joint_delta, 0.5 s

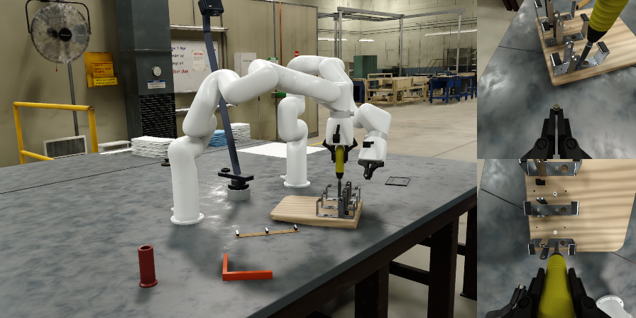R joints 26 31 36 85 -19 71 129, 419 148 207, 1 -1 -100, -90 -43 0, 33. L joints -17 -1 5 142 50 53 -128, 456 299 118, 11 -60 -80, -98 -18 0, 3. Camera 1361 -1286 538, -71 68 -19, 69 72 -4

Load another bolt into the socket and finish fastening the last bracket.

R511487500444510564491467 L500500500500500500500497
